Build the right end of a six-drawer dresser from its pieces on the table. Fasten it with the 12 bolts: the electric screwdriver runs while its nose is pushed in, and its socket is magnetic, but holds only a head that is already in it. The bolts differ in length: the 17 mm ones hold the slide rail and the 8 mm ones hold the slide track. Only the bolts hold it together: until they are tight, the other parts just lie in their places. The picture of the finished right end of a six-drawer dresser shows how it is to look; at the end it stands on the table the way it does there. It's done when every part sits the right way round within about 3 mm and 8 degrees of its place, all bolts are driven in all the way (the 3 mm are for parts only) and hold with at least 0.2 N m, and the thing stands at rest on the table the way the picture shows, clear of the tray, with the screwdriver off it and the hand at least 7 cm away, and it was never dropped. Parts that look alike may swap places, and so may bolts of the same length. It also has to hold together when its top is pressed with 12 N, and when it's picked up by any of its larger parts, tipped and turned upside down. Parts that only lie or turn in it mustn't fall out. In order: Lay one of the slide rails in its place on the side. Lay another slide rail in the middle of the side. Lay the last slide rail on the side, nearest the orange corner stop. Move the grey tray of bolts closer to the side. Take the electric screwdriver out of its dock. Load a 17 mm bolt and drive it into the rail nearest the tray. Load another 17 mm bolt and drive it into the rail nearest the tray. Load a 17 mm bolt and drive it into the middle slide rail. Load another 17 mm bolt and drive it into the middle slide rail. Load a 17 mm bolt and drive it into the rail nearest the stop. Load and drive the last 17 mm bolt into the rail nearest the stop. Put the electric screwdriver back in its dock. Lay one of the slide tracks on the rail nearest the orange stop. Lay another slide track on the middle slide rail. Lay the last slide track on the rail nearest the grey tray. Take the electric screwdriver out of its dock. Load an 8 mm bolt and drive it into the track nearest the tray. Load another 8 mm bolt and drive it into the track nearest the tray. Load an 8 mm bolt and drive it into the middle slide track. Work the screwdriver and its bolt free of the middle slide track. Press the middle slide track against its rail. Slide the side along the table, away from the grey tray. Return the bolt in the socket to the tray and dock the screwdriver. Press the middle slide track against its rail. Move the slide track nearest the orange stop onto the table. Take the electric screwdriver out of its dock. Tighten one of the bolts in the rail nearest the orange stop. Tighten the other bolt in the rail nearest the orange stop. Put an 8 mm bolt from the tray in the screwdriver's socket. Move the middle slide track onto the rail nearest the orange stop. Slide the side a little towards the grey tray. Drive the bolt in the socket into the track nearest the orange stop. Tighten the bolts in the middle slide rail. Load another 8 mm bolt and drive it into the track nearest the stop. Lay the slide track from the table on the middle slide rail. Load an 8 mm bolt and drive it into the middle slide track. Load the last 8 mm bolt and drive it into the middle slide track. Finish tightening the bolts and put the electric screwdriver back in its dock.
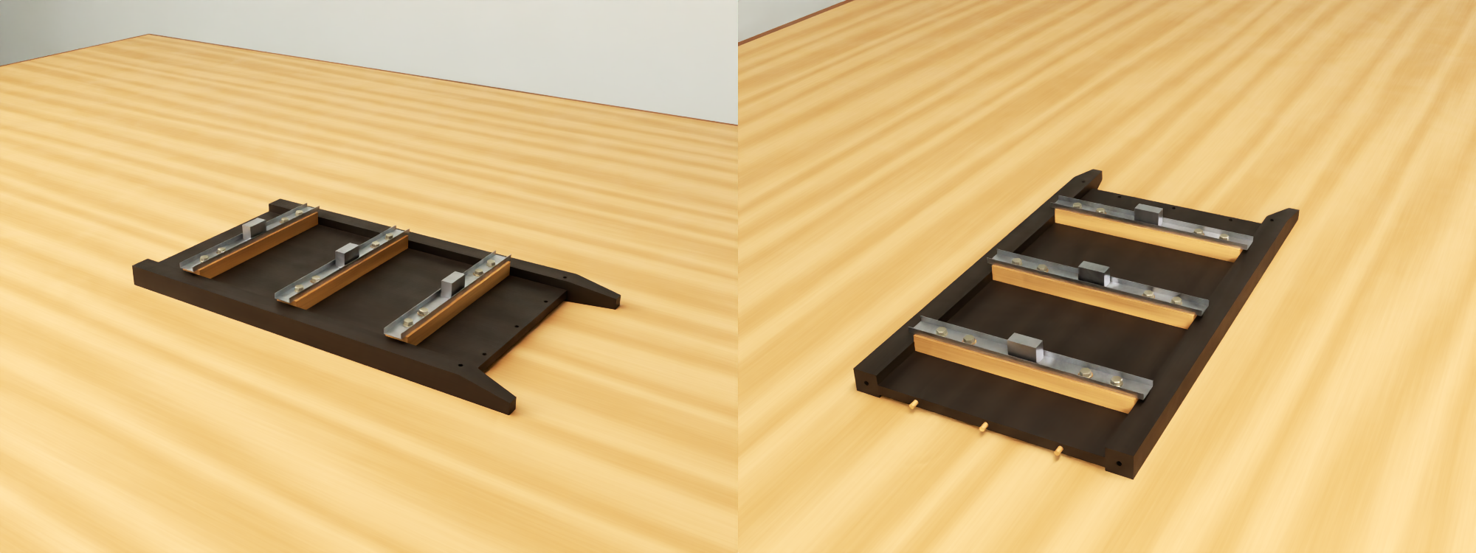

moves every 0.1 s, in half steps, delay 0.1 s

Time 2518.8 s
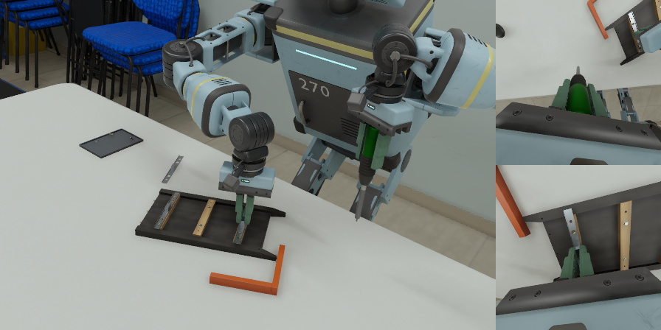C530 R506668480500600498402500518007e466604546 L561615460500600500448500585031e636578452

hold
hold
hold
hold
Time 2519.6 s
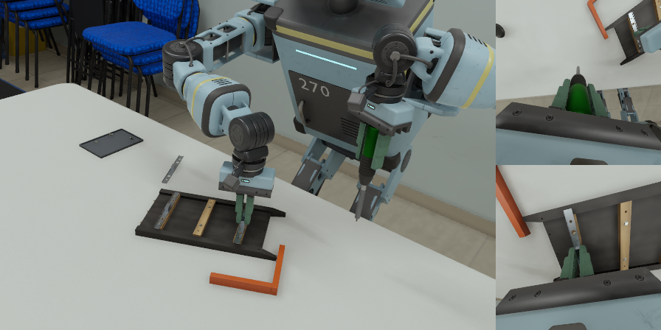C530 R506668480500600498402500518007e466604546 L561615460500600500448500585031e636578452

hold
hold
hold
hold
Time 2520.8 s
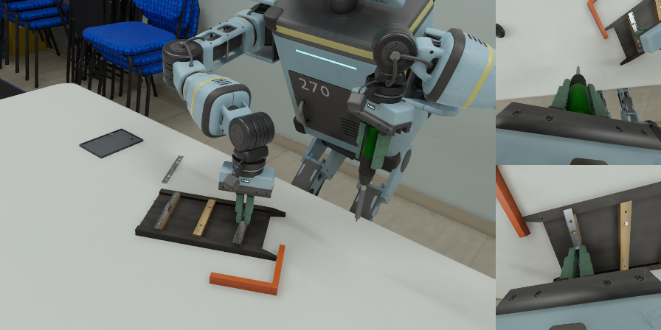C530 R506668480500600498402500518007e466604546 L561615460500600500448500585031e636578452

hold
hold
hold
hold
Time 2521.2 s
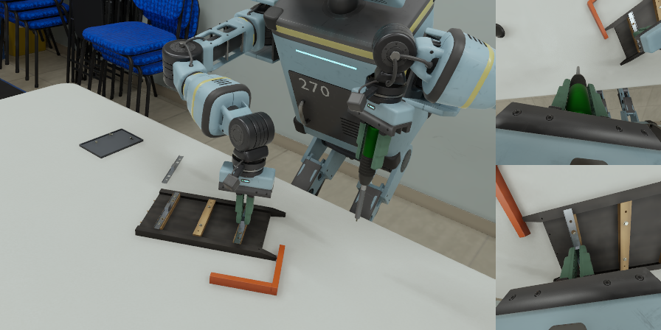C530 R506668480500600498402500518007e466604546 L561615460500600500448500585031e636578452

hold
hold
hold
hold
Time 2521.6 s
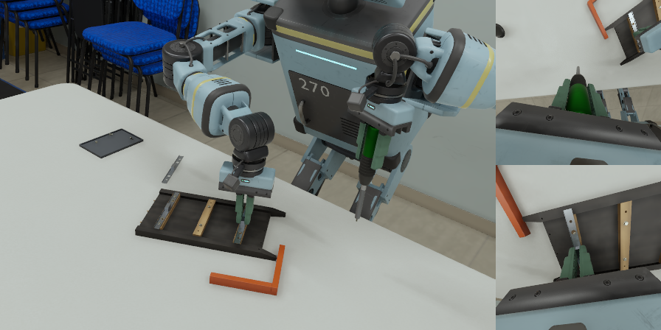C530 R506668480500600498402500518007e466604546 L561615460500600500448500585031e636578452

hold
hold
hold
hold
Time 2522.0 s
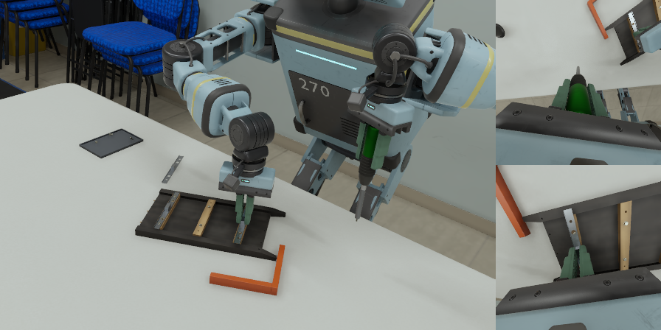C530 R506668480500600498402500518007e466604546 L561615460500600500448500585031e636578452

hold
R500500503
R499500506
R498500504
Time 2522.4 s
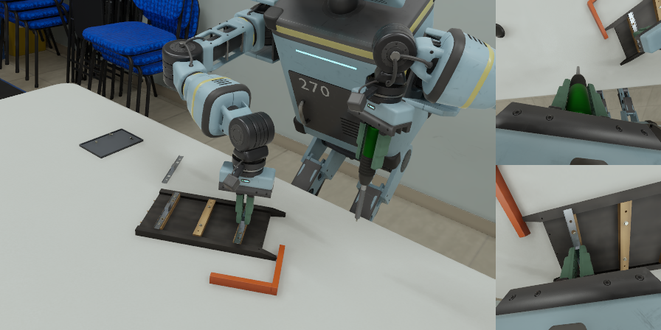C530 R506668481500600498402500518007e466604546 L561615460500600500448500585031e636578452

R498500504
R500500503
R501502502
R501502502
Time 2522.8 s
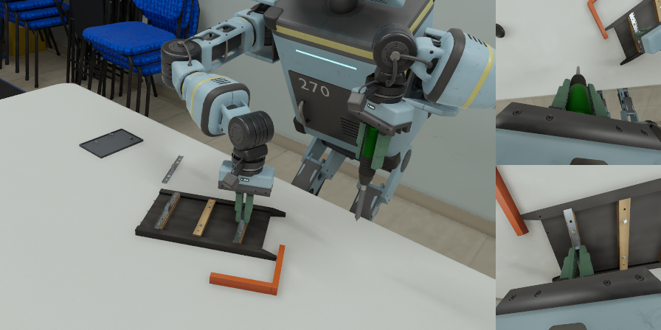C530 R506668482500600498402500518007e465604547 L561615460500600500448500585031e636578452

hold
R498504501
R498504501500498500500
R500502500
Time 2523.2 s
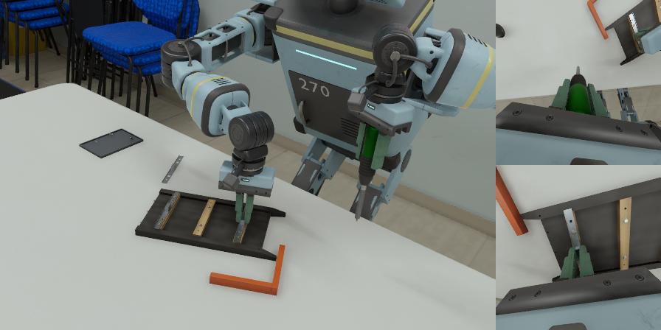C530 R506669482500600498402500518007e465605547 L561615460500600500448500585031e636578452

R500502500
R499502498498504501500
R497502500498506501500
R502502499
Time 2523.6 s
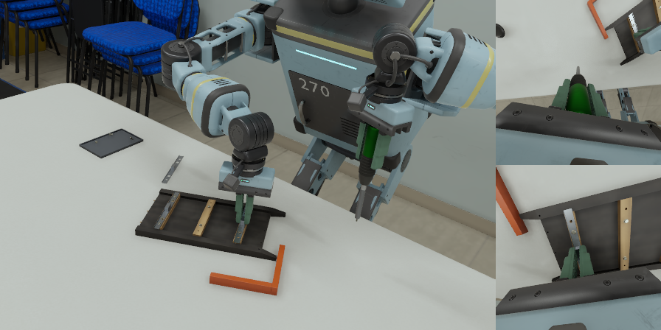C530 R506669482500600498402500518007e465605547 L561615460500600500448500585031e636578452

R502502499500500500500
R499502498500496500500
R497502500500494500500
R500502497
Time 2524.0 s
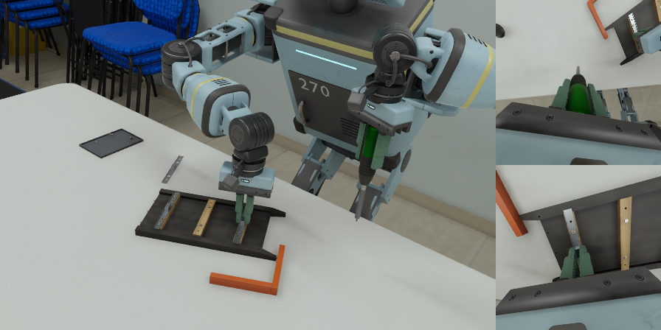C530 R506669482500600498402500519007e465605547 L561615460500600500448500585031e636578452

R500502497500500500500
R498500497500504500500
R498500497500506500500
R500500497
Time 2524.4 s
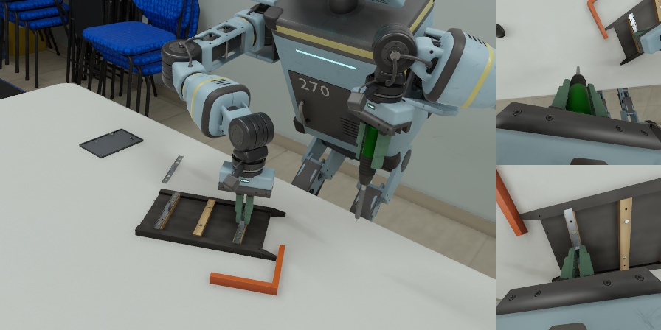C530 R506669482500600498402500518007e465605547 L561615460500600500448500585031e636578452

hold
R500502500497498500500
R500502500497496500500
R500502500500498500500
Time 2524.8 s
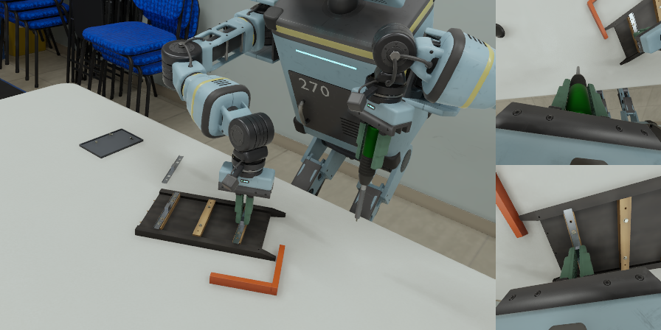C530 R506669481500600498402500519007e465605547 L561615460500600500448500585031e636578452

hold
hold
hold
hold
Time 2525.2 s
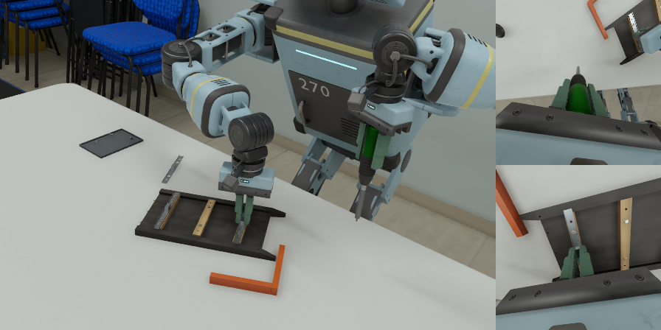C530 R506669481500600498402500519007e465605547 L561615460500600500448500585031e636578452

hold
hold
hold
hold
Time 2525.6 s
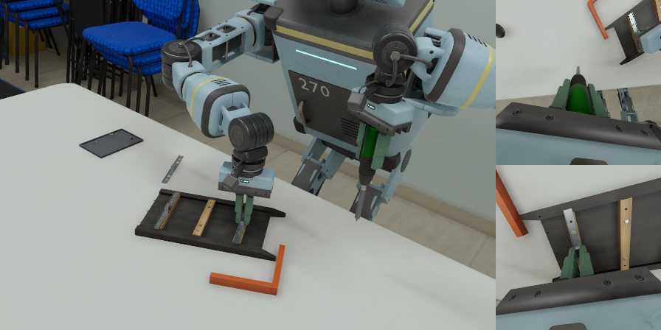C530 R506669481500600498402500519007e465605547 L561615460500600500448500585031e636578452

hold
hold
hold
hold
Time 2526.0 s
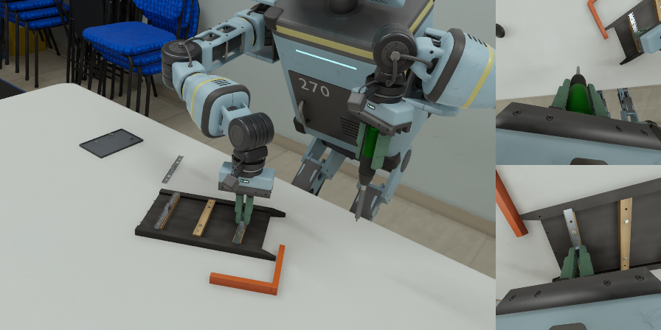C530 R506669481500600498402500519007e465605547 L561615460500600500448500585031e636578452

hold
hold
hold
hold
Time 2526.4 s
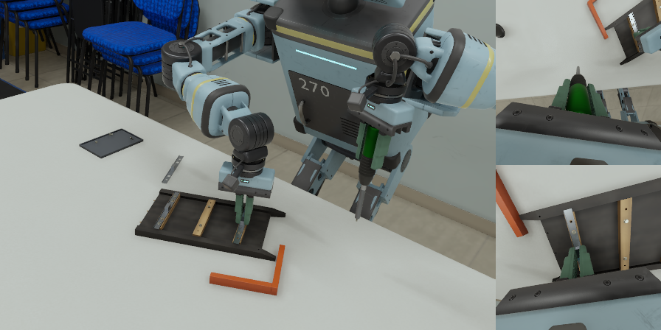C530 R506669481500600498402500519007e465605547 L561615460500600500448500585031e636578452

hold
hold
hold
hold
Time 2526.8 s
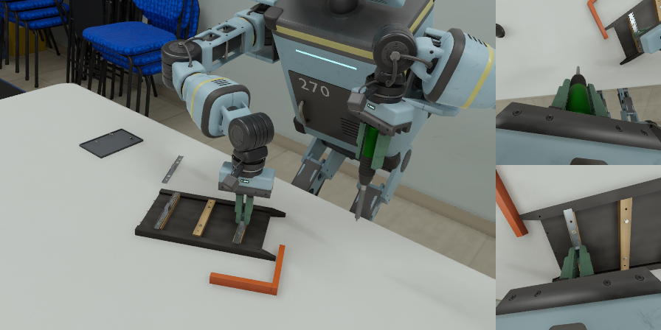C530 R506669481500600498402500519007e465605547 L561615460500600500448500585031e636578452

hold
hold
hold
hold
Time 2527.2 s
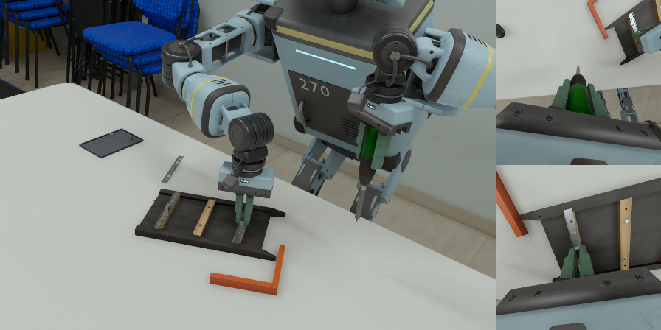C530 R506669481500600498402500519007e465605547 L561615460500600500448500585031e636578452

hold
hold
hold
hold
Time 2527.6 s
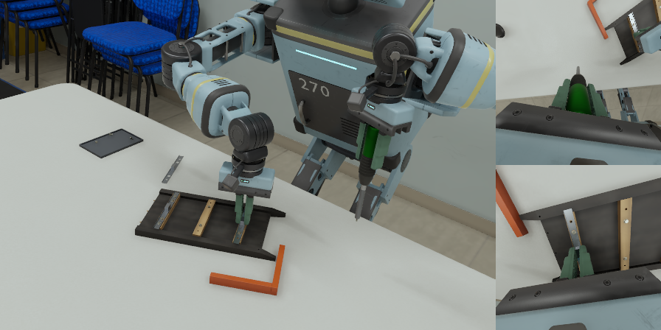C530 R506669481500600498402500519007e465605547 L561615460500600500448500585031e636578452

hold
hold
hold
hold
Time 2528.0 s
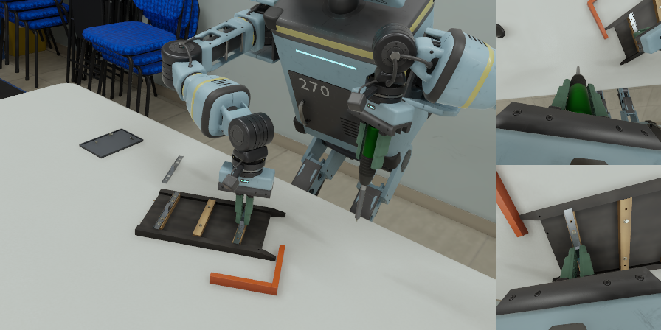C530 R506669481500600498402500519007e465605547 L561615460500600500448500585031e636578452

hold
hold
hold
hold
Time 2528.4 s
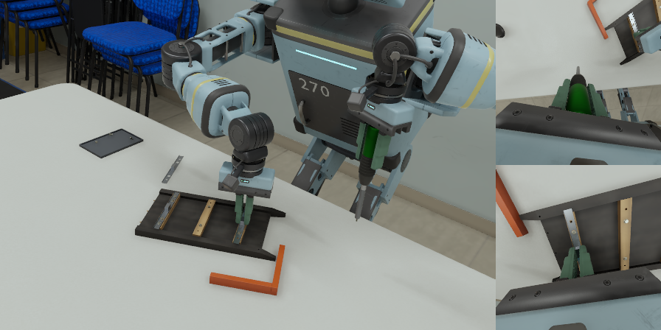C530 R506669481500600498402500519007e465605547 L561615460500600500448500585031e636578452

hold
hold
R499500498
hold
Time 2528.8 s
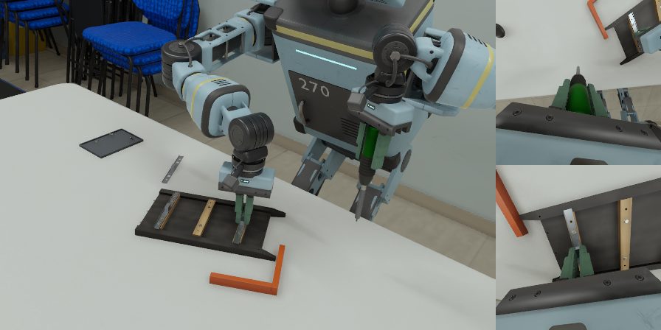C530 R506669481500600498402500519007e465605547 L561615460500600500448500585031e636578452

R500500497
R500500497500498500500
R499502498
R496502498
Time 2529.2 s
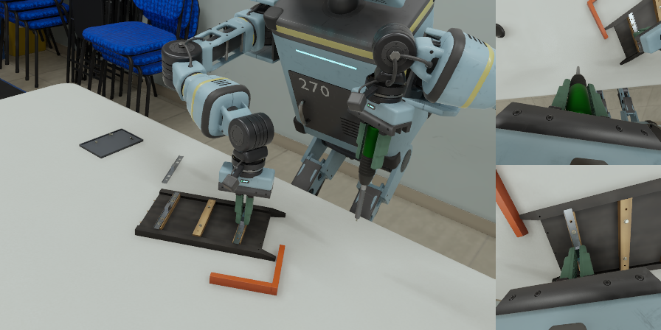C530 R506669481500600498402500518007e465605547 L561615460500600500448500585031e636578452

R497500500500502500500
R500500500498506501500
R500500500
R497502500500500500500
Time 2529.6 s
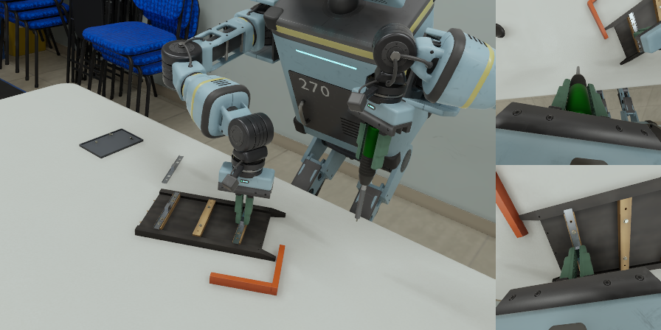C530 R506669481500600498402500520007e465605547 L561615460500600500448500585031e636578452

R500502500500496500500
R500502500500494500500
hold
R497502502
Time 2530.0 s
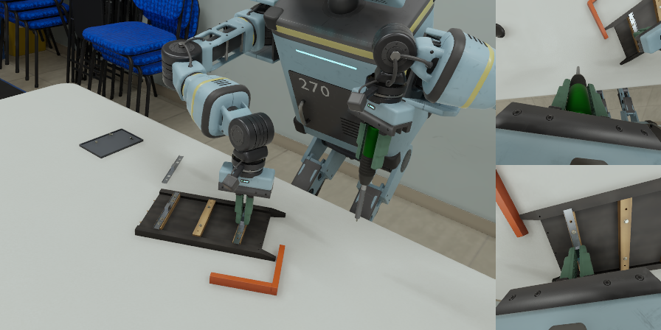C530 R506669481500600498402500518007e465605547 L561615460500600500448500585031e636578452

R498502501500504500500
R501502502500506500500
R498500501
R497500502
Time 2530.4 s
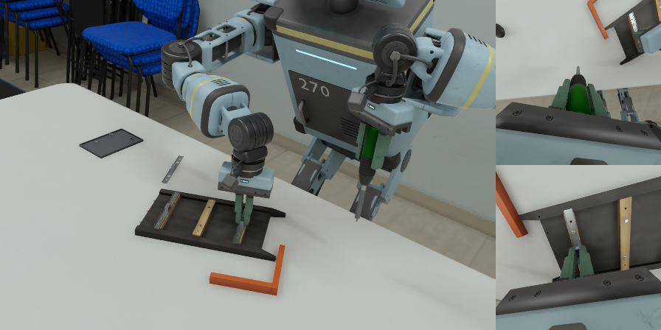C530 R506669481500600498402500520007e465605547 L561615460500600500448500585031e636578452

hold
R498500501500498500500
R500502500
hold
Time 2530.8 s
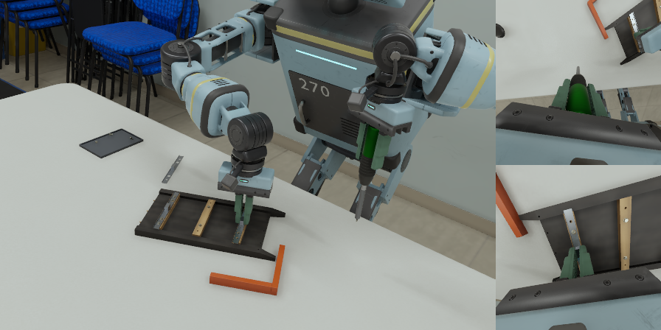C530 R506669481500600498402501520007e465605547 L561615460500600500448500585031e636578452

hold
hold
hold
hold
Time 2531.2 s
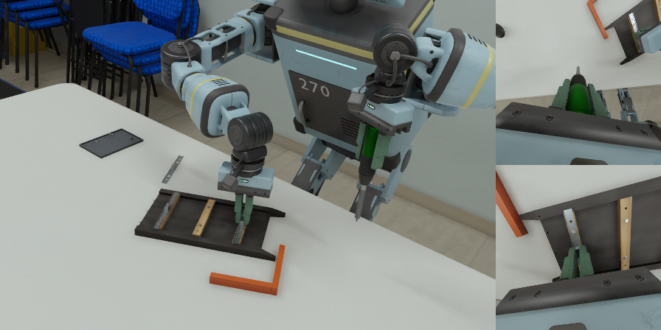C530 R506669481500600498402501519007e465605547 L561615460500600500448500585031e636578452

hold
hold
hold
hold
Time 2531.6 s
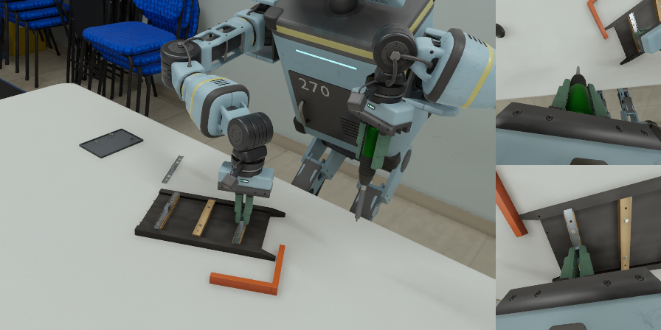C530 R506669481500600498402501519007e465605547 L561615460500600500448500585031e636578452

hold
hold
hold
hold
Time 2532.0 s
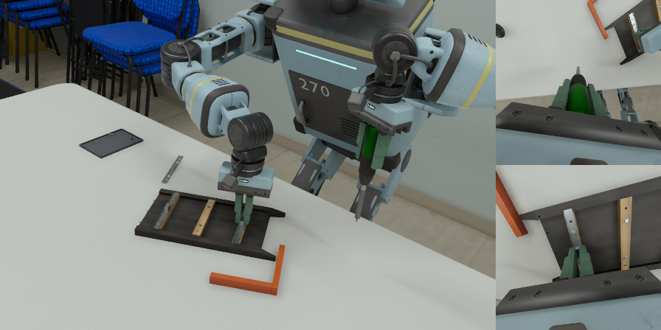C530 R506669481500600498402501519007e465605547 L561615460500600500448500585031e636578452

hold
hold
hold
hold
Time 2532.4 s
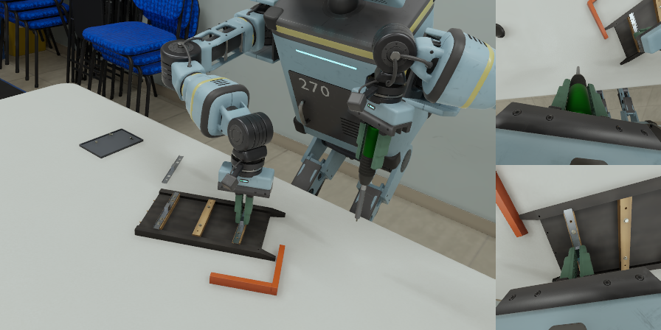C530 R506669481500600498402501519007e465605547 L561615460500600500448500585031e636578452

hold
hold
hold
hold
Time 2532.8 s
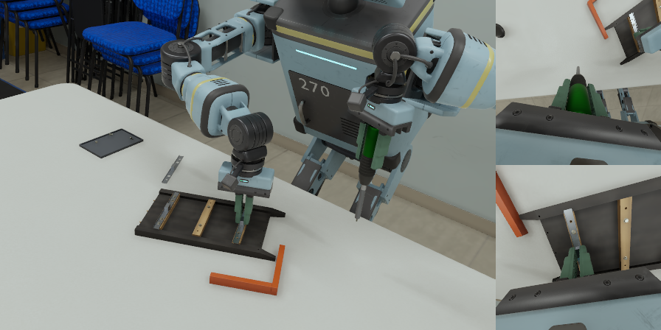C530 R506669481500600498402501519007e465605547 L561615460500600500448500585031e636578452

hold
hold
R500502500501500502515
R497500500
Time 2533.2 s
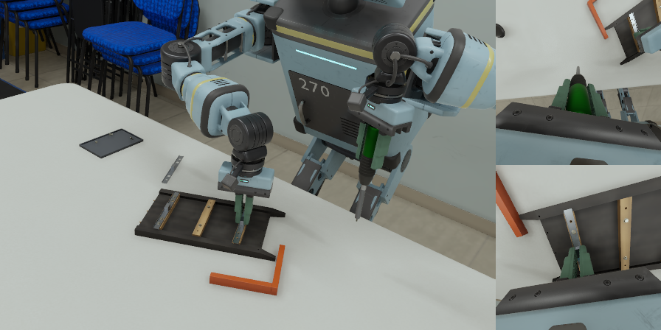C530 R506669481500600498402501519007e465605547 L561615460500600500448500585031e636578452

hold
hold
R500492500
R500472500
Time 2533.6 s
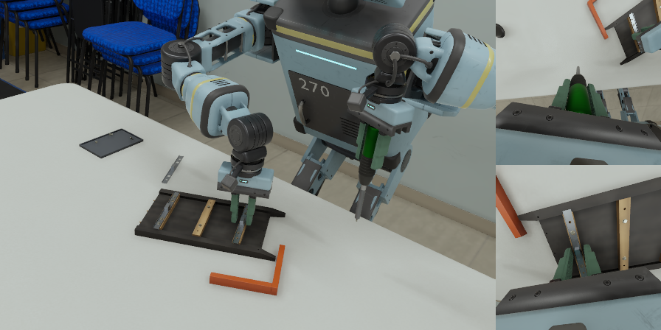C530 R506669481500600498402500519022e465605547 L561615460500600500448500585031e636578452

R500456500
R501452502
R501458502
R501478502
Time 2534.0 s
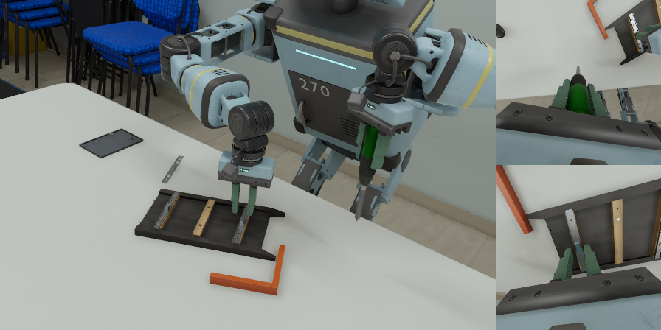C530 R506661481500600498402500519022e464601547 L561615460500600500448500585031e636578452

hold
hold
R500500500
hold
hold
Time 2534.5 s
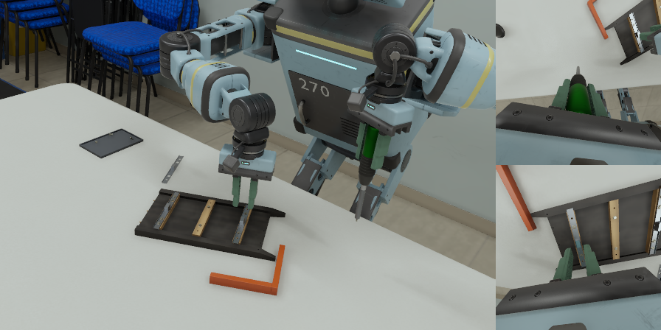C530 R506659482500600498402500519022e464599547 L561615460500600500448500585031e636578452

hold
hold
hold
hold
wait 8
